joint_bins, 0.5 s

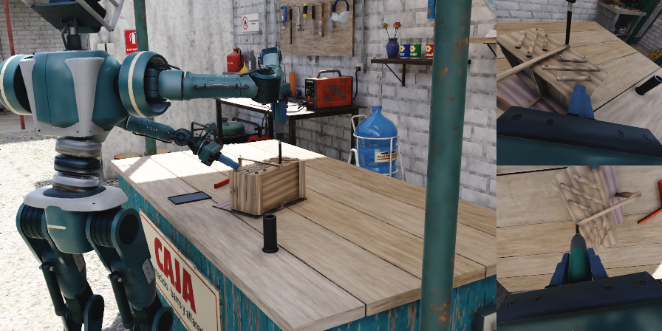R joints 79 68 -66 88 -103 98 -128, 494 -458 330, 13 -9 -99, 58 82 0, 32. L joints 66 -12 -102 62 -94 12 -17, 421 -312 169, 12 -87 -47, -99 -13 -1, 0. Torso joints 468. Base. Camera -1197 -972 599, 91 34 -24, 34 -94 -3

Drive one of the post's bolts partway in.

128 128 128 128 128 128 128 0 128 128 128 128 128 128 128 0 128 128 128 128
